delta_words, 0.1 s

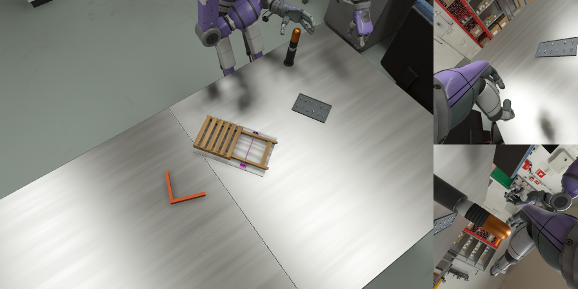R 299 898 963, 5 0 -100, 100 0 5, 96, tips 15 -12 123, 21 106 124, 4 106 125, -13 106 122. L 542 959 952, 0 100 0, -32 -1 95, 16, tips 17 -25 107, 17 -68 108, 7 -43 74, -10 -40 66. Base. Camera 1100, -3 89 45, 100 3 0

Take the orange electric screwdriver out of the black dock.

R right 1 down 16 near 2 tipaway 0t500500500i500501499m500500500 L right 0t500500500i500500500m500500500r500499500 B500500500
